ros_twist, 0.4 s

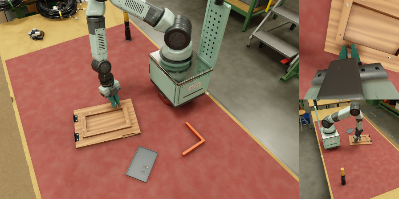R 332 -74 807, -5 29 -96, 98 20 0, 16. Camera 552 655 1690, -33 -57 -76, -86 51 -1

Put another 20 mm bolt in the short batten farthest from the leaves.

twist: {linear: {x: -0.002, y: 0.021, z: 0.023}, angular: {x: -0.06, y: -0.02, z: 0.02}}
gripper: {position: 0.021}
